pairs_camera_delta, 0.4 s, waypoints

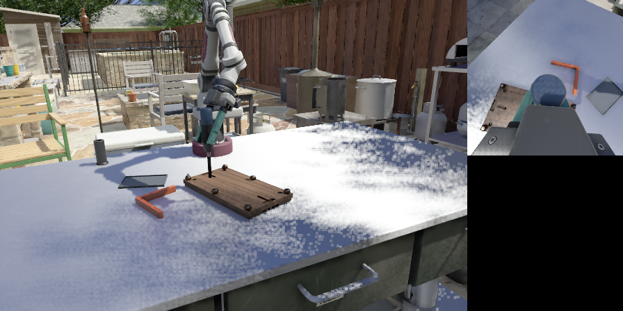R -80 -44 972, -33 93 -17, -78 -17 61, 34. Camera 444, -3 -95 -31

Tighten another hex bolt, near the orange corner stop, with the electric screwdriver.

position x=-61 y=-23 z=+65 rotation rx=+0.7 ry=+13.4 rz=+4.6 grip=-34
